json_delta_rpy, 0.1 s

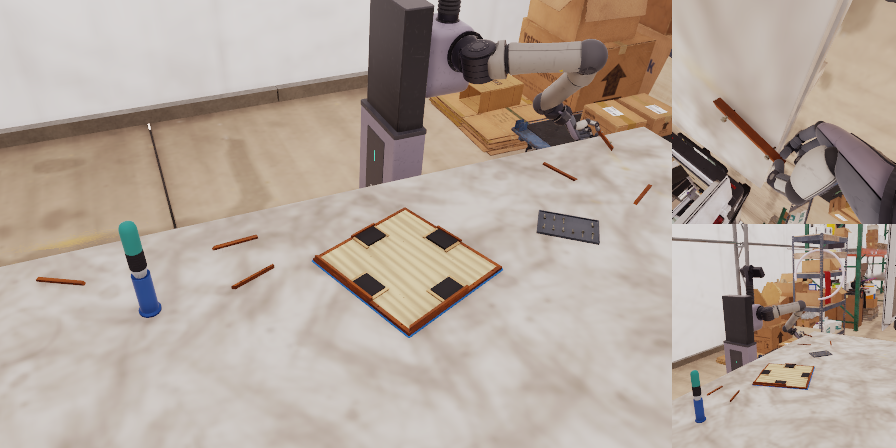R 503 -246 10, 86 -50 12, 10 -6 -99, 0, tips 16 31 91, 15 48 91, 6 38 53, -9 36 46. Base. Camera -862 -1484 914, 28 74 -61, 93 -36 0

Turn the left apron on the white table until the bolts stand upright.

{"arm": {"position": {"x": -0.6, "y": -0.2, "z": -0.7}}}
